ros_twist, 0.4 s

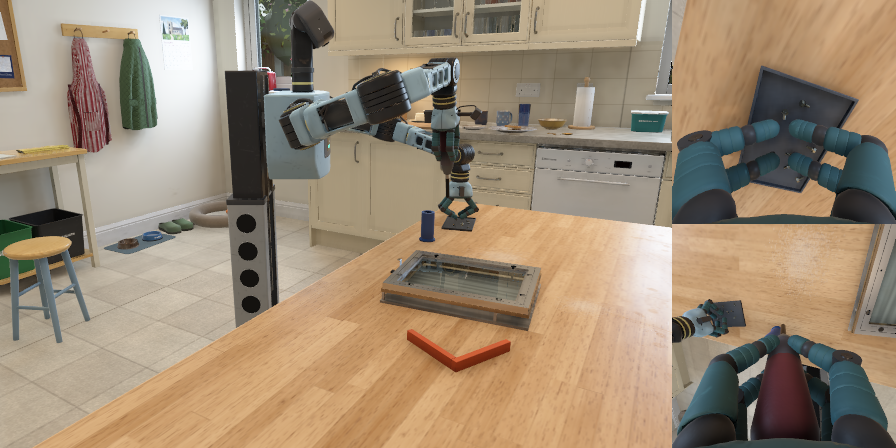R 446 -125 273, 12 21 -97, -36 -90 -24, 7, tips 19 -12 129, 19 12 129, -19 11 128, -19 -12 129. L 544 166 10, 0 -1 -100, 100 1 0, 7, tips 19 12 109, 19 -12 109, -19 -12 109, -19 12 109. Base. Camera 198 -1501 485, -4 96 -28, 100 3 -1

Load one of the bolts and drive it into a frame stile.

right_twist: {linear: {x: 0.000, y: 0.000, z: 0.000}, angular: {x: 0.00, y: 0.00, z: 0.00}}
right_gripper: {position: 0.000}
right_thumb: {thumb_x: 0.000, thumb_y: 0.000, thumb_z: 0.000}
right_index: {index_x: 0.000, index_y: 0.000, index_z: 0.000}
right_middle: {middle_x: 0.000, middle_y: 0.000, middle_z: 0.000}
right_ring: {ring_x: 0.000, ring_y: 0.000, ring_z: 0.000}
left_twist: {linear: {x: -0.003, y: -0.001, z: -0.032}, angular: {x: 0.02, y: 0.00, z: -0.03}}
left_gripper: {position: 0.008}
left_thumb: {thumb_x: 0.000, thumb_y: 0.000, thumb_z: 0.000}
left_index: {index_x: 0.000, index_y: 0.000, index_z: 0.000}
left_middle: {middle_x: 0.000, middle_y: 0.000, middle_z: 0.000}
left_ring: {ring_x: 0.000, ring_y: 0.000, ring_z: 0.000}
cmd_vel: {linear: {x: 0.000, y: 0.000}, angular: {z: 0.000}}
